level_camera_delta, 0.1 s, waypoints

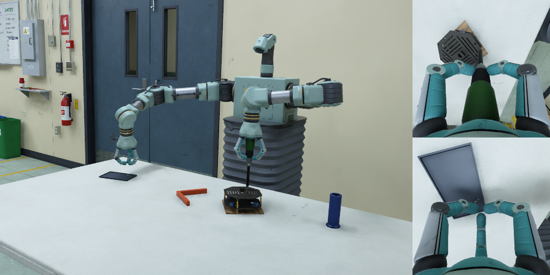R -358 481 1836, 0 99 16, 88 -8 47, 11, tips 0 -13 132, 11 7 133, -12 7 132. L 178 364 1519, -1 100 0, 4 0 100, 23, tips 0 19 132, 17 -10 132, -17 -11 132. Base. Camera 538, 1 18 98, 100 -3 0

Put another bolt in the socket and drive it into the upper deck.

R500500500500500500499t500500500i500500500m501499500 L500499501501500500485t500487492i476510480m525509480 B500499500
